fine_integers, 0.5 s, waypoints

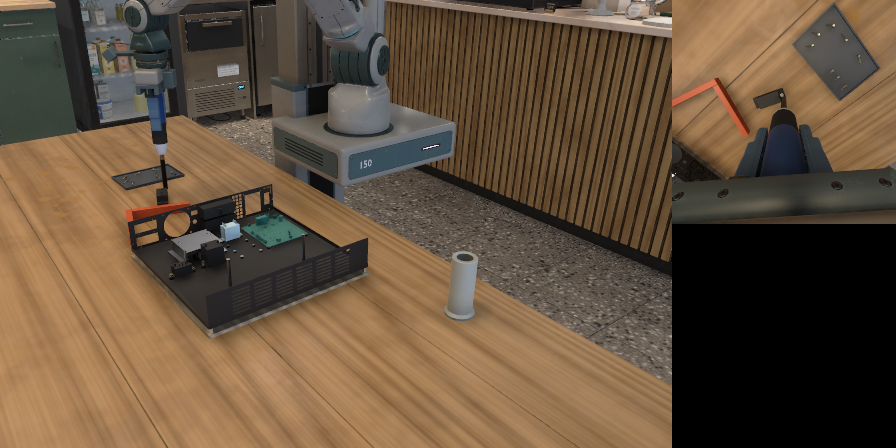R -117 -416 930, 0 -1 -100, -81 59 0, 33. Base. Camera 1146 -868 1304, -72 54 -43, 59 81 0
-11656,-41579,93040,14240,-27939,115,3260,0,0,0

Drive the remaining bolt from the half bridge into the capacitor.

-11821,-42029,93559,14243,-27936,125,2260,0,-3,-5
